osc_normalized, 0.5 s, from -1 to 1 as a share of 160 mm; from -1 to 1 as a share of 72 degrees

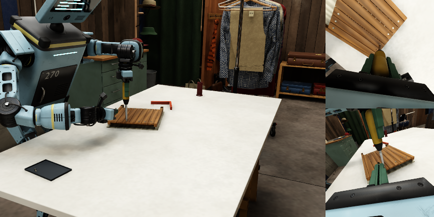R 506 -56 872, -3 98 -19, 100 3 -1, 2. L 510 38 940, 0 0 -100, 70 -71 0, 34. Base. Camera 1361 -1259 1328, -43 86 -29, 89 45 2

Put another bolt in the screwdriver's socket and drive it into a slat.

[-0.002, 0.054, 0.008, 0.025, 0.001, 0.002, 1.00, 0.000, 0.000, 0.006, 0.000, 0.000, 0.000, 0.55, 0.000, 0.000, 0.000]
